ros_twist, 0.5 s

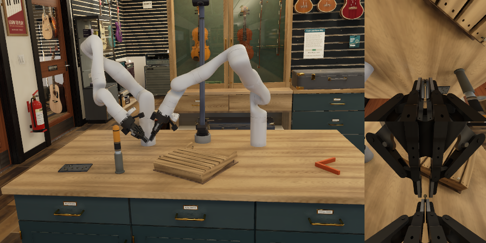R 339 -276 120, 0 69 -73, 100 0 0, 2. L 339 -232 135, 0 -49 -87, 100 0 0, 14. Camera 2002 176 633, -96 -14 -24, -14 99 -4

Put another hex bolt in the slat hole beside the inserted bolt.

right_twist: {linear: {x: 0.000, y: 0.000, z: 0.000}, angular: {x: 0.00, y: 0.00, z: 0.00}}
right_gripper: {position: 0.000}
left_twist: {linear: {x: -0.001, y: -0.002, z: -0.004}, angular: {x: 0.00, y: 0.00, z: 0.00}}
left_gripper: {position: 0.006}
